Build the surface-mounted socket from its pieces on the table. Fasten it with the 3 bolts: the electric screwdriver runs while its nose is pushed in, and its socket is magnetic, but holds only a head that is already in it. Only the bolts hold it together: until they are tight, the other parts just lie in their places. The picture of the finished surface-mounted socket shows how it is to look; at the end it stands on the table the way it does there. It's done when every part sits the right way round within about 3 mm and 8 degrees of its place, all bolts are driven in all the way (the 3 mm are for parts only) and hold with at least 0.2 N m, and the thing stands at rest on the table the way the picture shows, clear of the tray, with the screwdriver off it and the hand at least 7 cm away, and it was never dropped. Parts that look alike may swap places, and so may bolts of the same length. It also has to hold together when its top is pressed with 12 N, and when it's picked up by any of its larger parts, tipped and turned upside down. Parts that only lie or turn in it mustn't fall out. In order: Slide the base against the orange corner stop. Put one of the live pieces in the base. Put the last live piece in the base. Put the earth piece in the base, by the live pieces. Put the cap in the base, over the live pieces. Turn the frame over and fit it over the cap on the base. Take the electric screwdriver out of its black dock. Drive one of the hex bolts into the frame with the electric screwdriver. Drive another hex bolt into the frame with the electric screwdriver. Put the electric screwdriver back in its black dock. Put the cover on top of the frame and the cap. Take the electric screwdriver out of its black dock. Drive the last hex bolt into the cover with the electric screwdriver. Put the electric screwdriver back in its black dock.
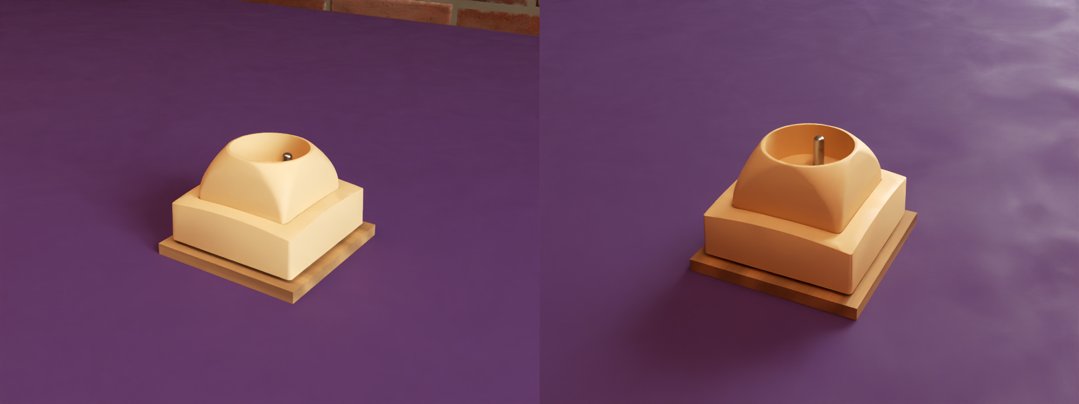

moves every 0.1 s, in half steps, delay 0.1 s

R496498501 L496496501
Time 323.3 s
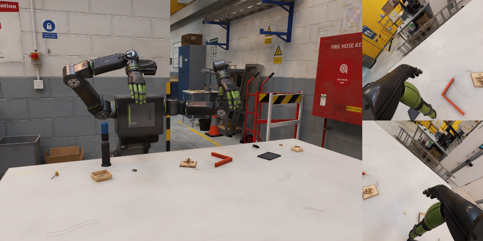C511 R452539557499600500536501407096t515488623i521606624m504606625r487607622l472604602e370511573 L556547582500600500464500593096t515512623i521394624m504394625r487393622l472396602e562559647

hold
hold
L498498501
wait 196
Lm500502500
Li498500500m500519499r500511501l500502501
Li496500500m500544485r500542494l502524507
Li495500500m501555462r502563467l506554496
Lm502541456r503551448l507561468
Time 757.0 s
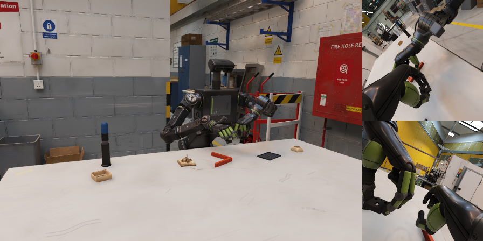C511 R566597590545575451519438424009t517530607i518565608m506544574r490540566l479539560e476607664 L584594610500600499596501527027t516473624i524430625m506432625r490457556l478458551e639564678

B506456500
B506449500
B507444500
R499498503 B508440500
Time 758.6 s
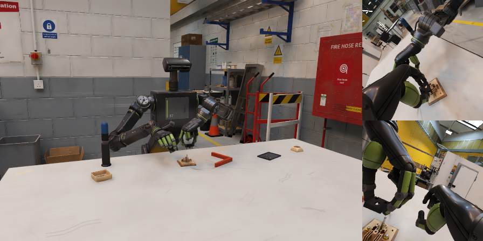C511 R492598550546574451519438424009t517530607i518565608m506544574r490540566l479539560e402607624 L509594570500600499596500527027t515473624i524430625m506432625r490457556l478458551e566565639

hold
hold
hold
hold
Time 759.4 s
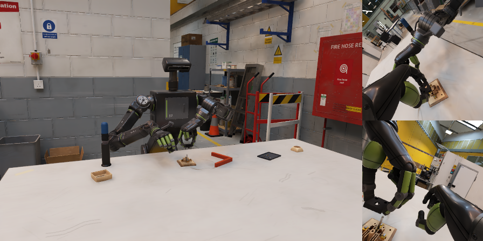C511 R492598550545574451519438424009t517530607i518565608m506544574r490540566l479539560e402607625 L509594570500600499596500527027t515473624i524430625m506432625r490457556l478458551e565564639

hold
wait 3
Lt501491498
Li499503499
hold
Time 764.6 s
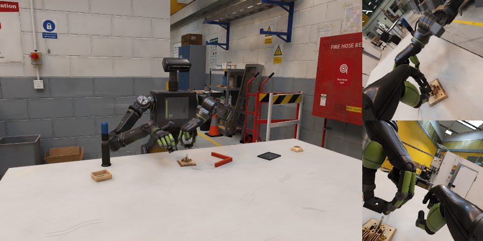C511 R492597550545574451519438424009t517530607i518565608m506544574r490540566l479539560e402607624 L509594570500600499596500527027t516473624i524430625m506432625r490457556l478458551e565564639

hold
hold
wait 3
R501502502 L498502501
R496518500 L492518495
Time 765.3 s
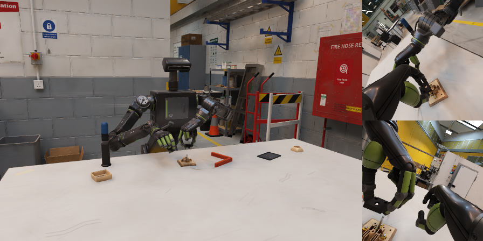C511 R492598550545574451519438424009t517530607i518565608m506544574r490540566l479539560e402607625 L509594570500600499596500527027t516473624i524430625m506432625r490457556l478458551e565565639

R490536495 L486532490500502500500
R486542492 L489522493
R490538495 L496506500500500500500
R496522500
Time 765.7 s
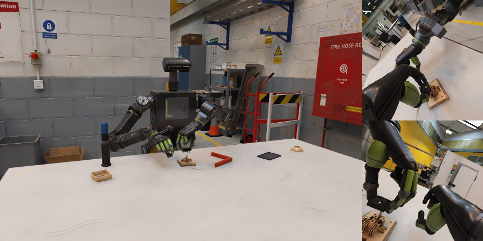C511 R489605548546574451519438424009t517530607i518565608m506544574r490540566l479539560e400610629 L507599568500600499597500526027t516473624i524430625m506432625r490457556l478458551e562566638

hold
hold
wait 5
Lt499490498
hold
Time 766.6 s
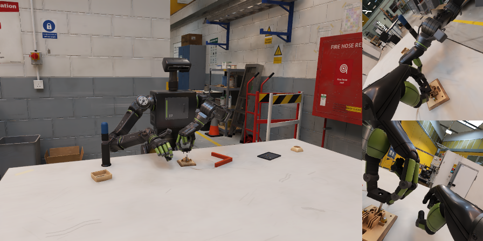C511 R489607548545574451519438424009t517530607i518565608m506544574r490540566l479539560e400610629 L507599569500600500596500526027t516473624i524430625m506432625r490457556l478458551e562566638

hold
Li499503499
hold
Lt501490497
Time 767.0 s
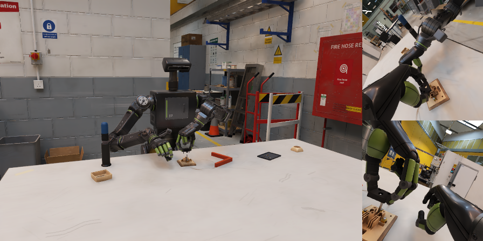C511 R489607548545574451519438424009t517530607i518565608m506544574r490540566l479539560e400610629 L507599569500600500596500526027t515473624i523431625m506432625r490457556l478458551e562566638

hold
hold
Lt500490498
hold
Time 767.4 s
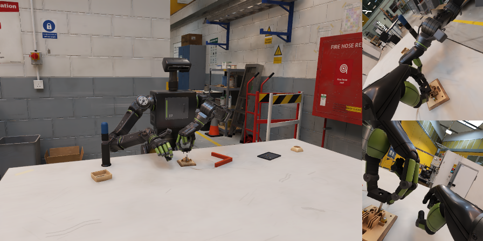C511 R489607548545574451519438424009t517530607i518565608m506544574r490540566l479539560e400610629 L507599569500600500596500526027t515473624i523430625m506432625r490457556l478458551e562566638

hold
hold
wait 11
Lm500506499
hold
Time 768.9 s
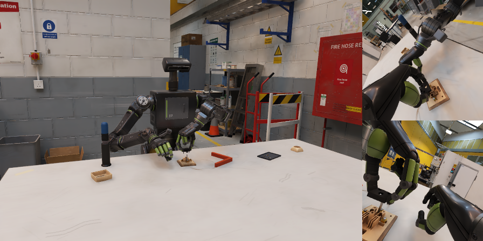C511 R489607548545574451519438424009t517530607i518565608m506544574r490540566l479539560e400610629 L507599569500600500596500526027t515473624i523430625m506432625r490457556l478458551e562566638

hold
hold
hold
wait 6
Lm500507497
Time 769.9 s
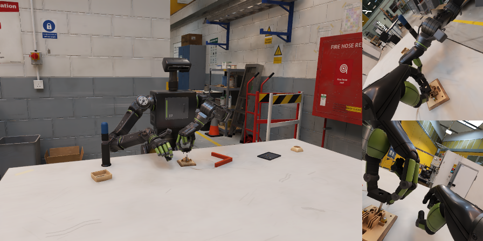C511 R489607548545574451519438424009t517530607i518565608m506544574r490540566l479539560e400610629 L507599569500600500596500526027t515473624i523430625m506432626r490457556l478458551e562566638

hold
hold
Lm500506498
L503498503503502501500
